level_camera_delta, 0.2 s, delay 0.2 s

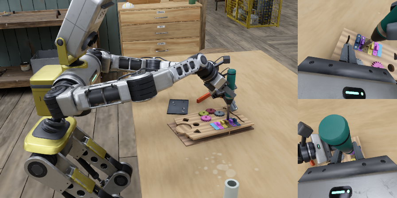R 306 531 1131, 68 70 19, 26 1 -96, 33. L 339 626 1176, 39 66 -64, -86 2 -50, 2. Base. Camera 691, -2 43 90, 100 4 0

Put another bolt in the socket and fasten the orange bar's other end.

R500505500500500501468 L496515498497500500498 B500500500
